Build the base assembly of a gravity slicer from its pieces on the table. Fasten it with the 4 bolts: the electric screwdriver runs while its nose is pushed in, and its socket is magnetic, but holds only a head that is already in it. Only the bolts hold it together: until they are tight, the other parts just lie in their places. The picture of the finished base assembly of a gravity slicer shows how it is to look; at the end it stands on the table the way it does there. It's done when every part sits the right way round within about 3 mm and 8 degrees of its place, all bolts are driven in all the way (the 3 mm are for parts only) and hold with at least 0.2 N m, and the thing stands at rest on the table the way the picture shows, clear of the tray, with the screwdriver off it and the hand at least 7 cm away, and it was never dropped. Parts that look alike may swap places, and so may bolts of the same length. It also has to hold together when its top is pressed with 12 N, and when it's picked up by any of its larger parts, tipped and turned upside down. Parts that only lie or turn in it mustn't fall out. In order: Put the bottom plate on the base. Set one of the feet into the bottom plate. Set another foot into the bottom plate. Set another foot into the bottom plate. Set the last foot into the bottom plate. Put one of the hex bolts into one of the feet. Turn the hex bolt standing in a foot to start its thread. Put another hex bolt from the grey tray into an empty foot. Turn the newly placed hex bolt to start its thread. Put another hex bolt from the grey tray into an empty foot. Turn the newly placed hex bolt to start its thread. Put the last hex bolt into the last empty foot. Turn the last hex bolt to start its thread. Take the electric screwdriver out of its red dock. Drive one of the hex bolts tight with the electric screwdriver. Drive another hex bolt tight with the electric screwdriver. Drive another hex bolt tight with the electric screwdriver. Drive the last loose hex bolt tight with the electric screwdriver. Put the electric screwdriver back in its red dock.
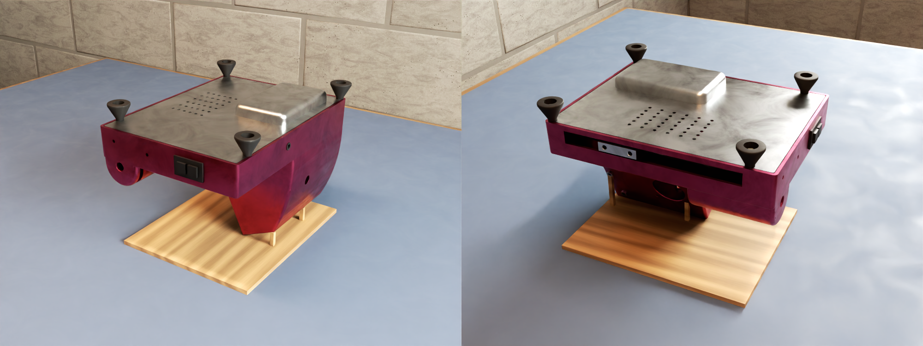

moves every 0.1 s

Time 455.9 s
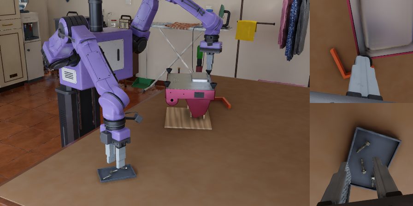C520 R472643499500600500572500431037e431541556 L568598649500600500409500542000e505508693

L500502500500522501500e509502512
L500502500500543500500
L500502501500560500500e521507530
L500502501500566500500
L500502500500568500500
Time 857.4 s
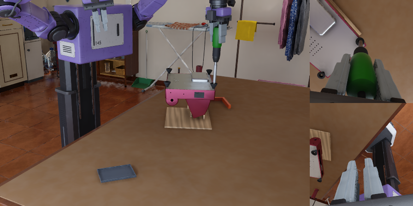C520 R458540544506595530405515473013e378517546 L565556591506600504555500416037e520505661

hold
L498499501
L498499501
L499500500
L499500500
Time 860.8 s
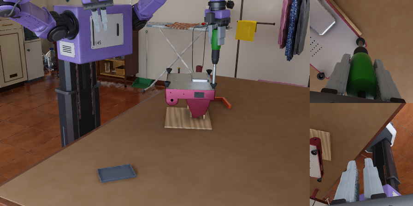C520 R458540544506595529405515473013e378517546 L565558591507600504555500416037e520504662

hold
L501504500
hold
L501504500
hold
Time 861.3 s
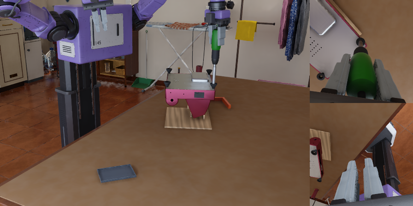C520 R458540544506595529405515473013e378517546 L565558591507600504555500416037e520504662

hold
hold
hold
hold
hold
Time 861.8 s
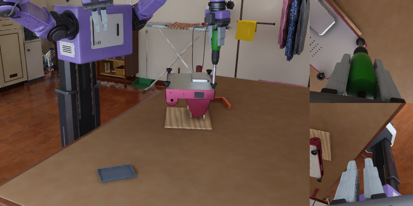C520 R458540544506595529405515473013e378517546 L565558591506600504555500416037e520504662

L500503500
hold
hold
hold
hold
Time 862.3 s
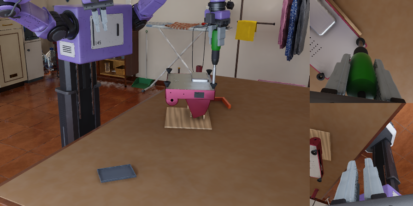C520 R458540544506595529405515473013e378517546 L565559591507600504555500416037e520504662

hold
hold
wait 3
L501503500
L501504500
L501505500
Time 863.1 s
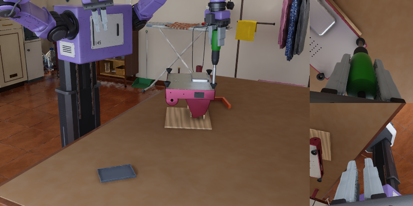C520 R458540544506595529405515473013e378517546 L565559591506600504555500416037e520504662

hold
hold
L500504500
L500505500
hold
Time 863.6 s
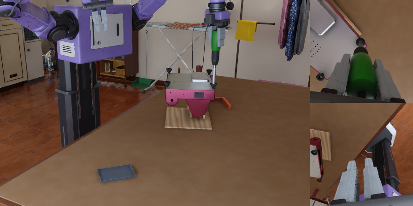C520 R458540544506595529405515473013e378517546 L564559591507600504555500416037e520504662

hold
L501505500
hold
hold
L501505500
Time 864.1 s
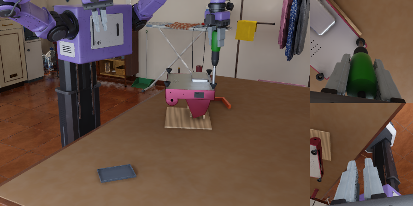C520 R458540544507595529405515473013e378517546 L564560592507600504555500417037e520504662

hold
hold
L501505499
hold
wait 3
Le497499498
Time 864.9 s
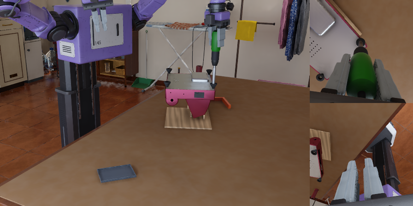C520 R458540544507595529405515473013e378517546 L564560591507600504555500416037e520504662

hold
hold
hold
hold
hold
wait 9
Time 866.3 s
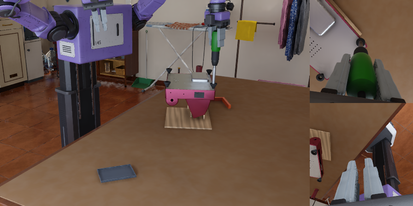C520 R458540544507595529405515473013e378517546 L564560591507600504555500416037e519504661

hold
hold
hold
hold
hold
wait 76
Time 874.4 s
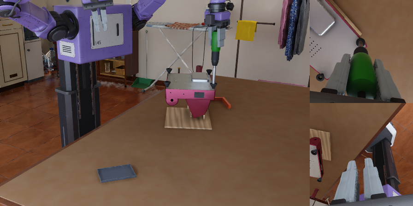C520 R458540544507595529405515473013e378517546 L564560591507600504555500416037e519504661

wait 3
L501504500
L501498500
L501490500
L504479503501498502500
L507470509502496503500
L515472523504489505500
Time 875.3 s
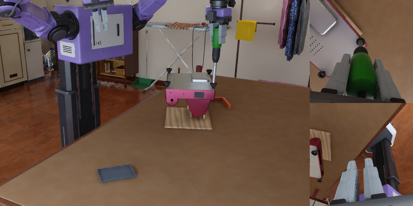C520 R458540544506595530405515473013e378517546 L566555592504600505556502417037e519505660

L522486538506483506500
L529499551508477508500
L532505558508475510500
L531505562508473510500
L528503564509472510500
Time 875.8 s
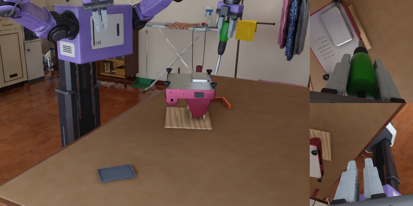C520 R458540544506595530405515473013e378517546 L576553611490599514577517438037e527508666

L524500565509472509500
L521499566509472509500
L520500566508471508500
L518502567508471508500
L515507566508471507500
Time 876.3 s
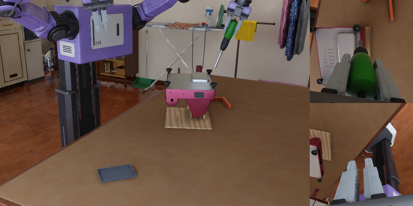C520 R458540544506595530405515473013e378517546 L586553638471594517592532476037e534509677

L512513565507471507500
L509519563507471506500
L507523562507472506500
L506526561507473505500
L504527560507473504500
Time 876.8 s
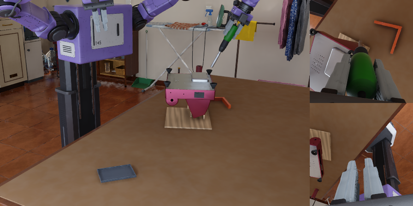C520 R458540544506595530405515473013e378517546 L590561664457590512590541518037e539507694

L503527560506472504500
L501526561506472503500
L499525562507472503500
L498523562507472502500
L497521562507471501500
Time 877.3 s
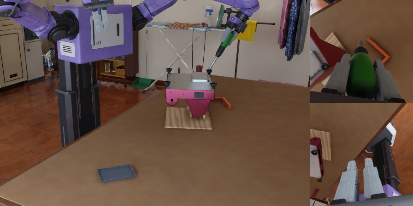C520 R458540544506595530405515473013e378517546 L591572689451587501573541555037e539507710

L496520563507471501500e493501541
L494518563508471500500
L493516564508471500500
L492513564508470499500
L491511564508470498500
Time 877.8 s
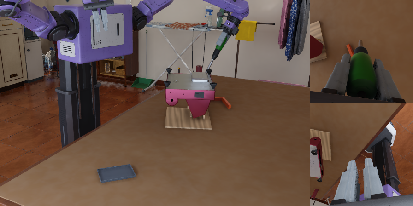C520 R458540544506595530405515473013e378517546 L589580716453588489542533584037e535507726

L489508565509470497500e483490520
L488506565510470496500e486485506
L486503566510470495500e489482493
L486499565511470494500e493482486
L485496566511470493500e496484482
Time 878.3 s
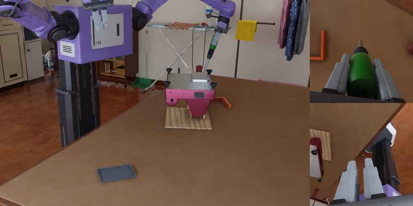C520 R458540544506595529405515473013e378517546 L584584742466592482503520598037e530501730

L483492566512470493500e498487481
L482489566513470491500e496489485
L481485565513471491500e497491487
L480483561513473490500
L480482556513475491500
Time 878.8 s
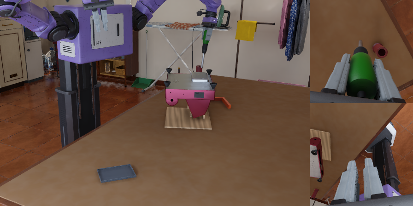C520 R458540544506595529405515473013e378517546 L577580770485598488462506592037e528496724

L484488543510481493500
L489496529507487495500
L494501515504493497500
L498502506502497499500
hold
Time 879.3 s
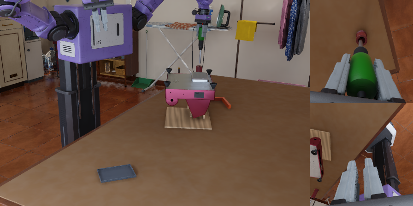C520 R458540544506595529405515473013e378517546 L573578782494600496445501584037e526494724

hold
hold
hold
hold
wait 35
L499501500
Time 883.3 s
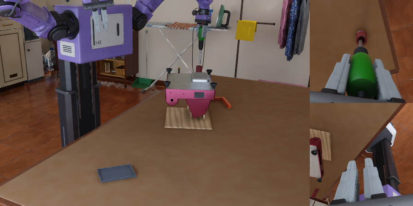C520 R458540544506595529405515473013e378517546 L573578782494600496445500584037e526495724

L498506500
L498513500
L498520500
L499526500e509510502
L499531500
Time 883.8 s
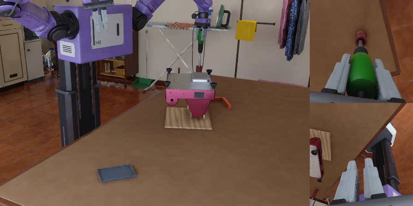C520 R458540544506595529405515473013e378517546 L573584782494600496446500584037e528496725

L500534500
L500535500
L499534499
L499529500
L499522499
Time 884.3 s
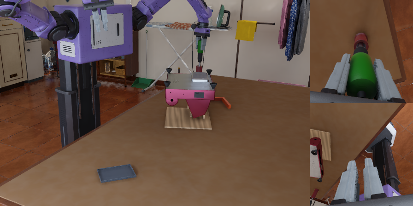C520 R458540544506595529405515473013e378517546 L573599782494600496446500584037e532502728

L499512500
L500505499
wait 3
L499498500
hold
L499500500
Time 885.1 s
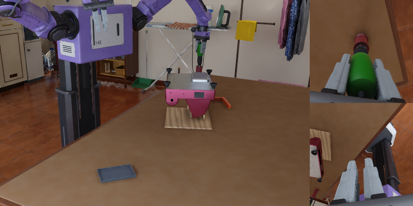C520 R458540544506595529405515473013e378517546 L573603782494600496445500584037e532504728

L500503500
L500505500
L500506500
L499505500
L499505499
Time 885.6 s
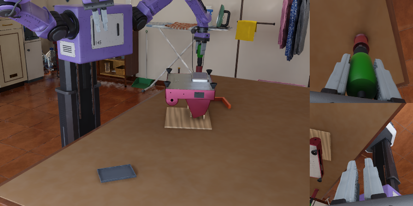C520 R458540544506595529405515473013e378517546 L573605782494600496446500584037e533505729

hold
L500501499
hold
hold
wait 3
L500500500500500499525
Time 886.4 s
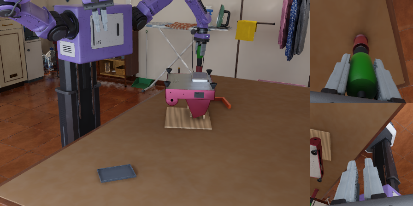C520 R458540544506595529405515473013e378517546 L573606782494600496445500584037e533505729

hold
hold
L500500500500500500500
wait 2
L500498500
L500491500
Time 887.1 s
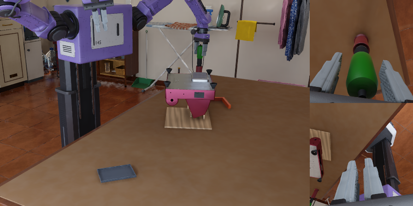C520 R458540544506595529405515473013e378517546 L573606782494600496446500584062e533505729

L500482500
L500472500
L500466500
L499463500
L499465500
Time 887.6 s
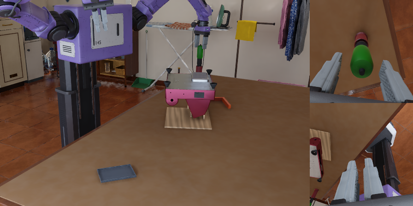C520 R458540544506595529405515473013e378517546 L573594782494600496445500584062e530500727

L499469500
L500477500
L500486501
hold
hold
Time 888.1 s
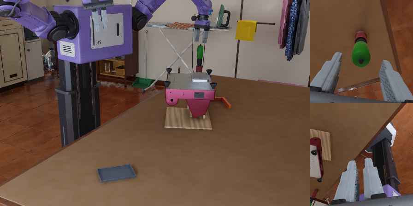C520 R458540544506595530405515473013e378517546 L573586782494600496446500584062e528497726

hold
hold
hold
hold
hold
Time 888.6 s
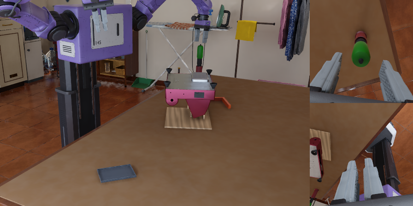C520 R458540544506595529405515473013e378517546 L573586782494600496446500584062e528497726

hold
hold
hold
hold
hold
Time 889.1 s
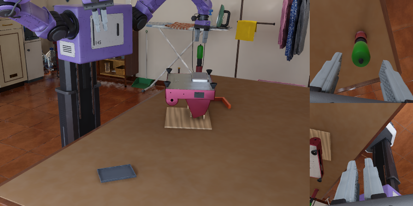C520 R458540544506595529405515473013e378517546 L573586782494600496446500584062e528497726

done
